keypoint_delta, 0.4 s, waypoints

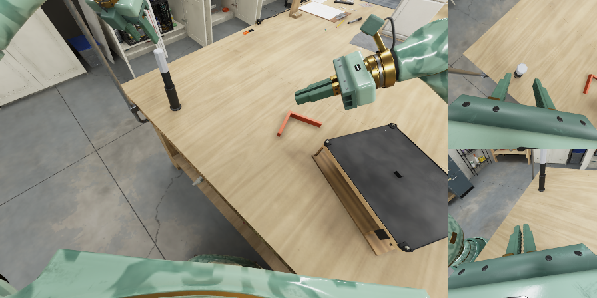R 178 268 319, -80 58 15, 18 -1 98, 6. L -213 223 510, 15 87 48, 96 0 -29, 46. Base. Camera 1275, 0 84 55, 100 0 0

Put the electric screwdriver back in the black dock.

R500439500499500496500500505 L500500500500500500500500500 B500500500
